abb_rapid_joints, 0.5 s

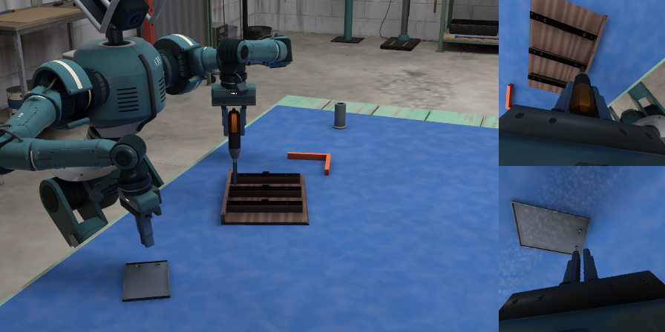R joints 74 63 -72 94 -94 88 138, 486 -348 64, 6 10 -99, -95 31 -3, 8. L joints 100 22 -81 99 -78 101 30, 413 42 194, -1 0 -100, -76 -65 1, 32. Torso joints 272. Base. Camera 1478 -1224 747, -58 73 -37, 78 62 -1
T_ROB_R: MoveAbsJ [74.3,63.3,-72.1,94.3,-94.0,88.5,137.8], vmax, fine, tool0;
T_ROB_R: g_MoveTo 7.6;
T_ROB_L: MoveAbsJ [99.9,21.9,-81.0,99.3,-78.4,101.1,29.9], vmax, fine, tool0;
T_ROB_L: g_MoveTo 31.6;
Set_torso [271.9];
Set_base [0.0,0.0,0.0];

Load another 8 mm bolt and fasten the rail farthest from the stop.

T_ROB_R: MoveAbsJ [73.8,61.1,-73.3,90.9,-97.9,92.2,163.4], vmax, fine, tool0;
T_ROB_R: g_MoveTo 8.8;
T_ROB_L: MoveAbsJ [100.0,21.9,-80.9,99.3,-78.3,101.2,29.9], vmax, fine, tool0;
T_ROB_L: g_MoveTo 0.1;
Set_base [0.1,0.1,0.0];
